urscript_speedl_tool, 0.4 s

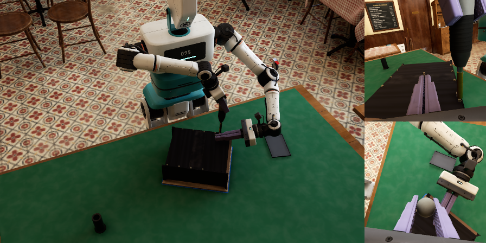R 170 1112 1189, 38 91 15, 37 0 -93, 33. L 143 1235 1116, -98 20 -3, -3 0 100, 2. Base. Camera 2160, -1 71 70, 100 2 0

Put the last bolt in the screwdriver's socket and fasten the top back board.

speedl(in_tool([-0.005, 0.059, -0.133, 0.00, 0.01, 0.00]), a=5) # right
rq_move(253) # right
speedl(in_tool([0.000, 0.000, 0.000, 0.00, 0.00, 0.00]), a=5) # left
rq_move(254) # left
set_base([0.000, 0.000, 0.000])
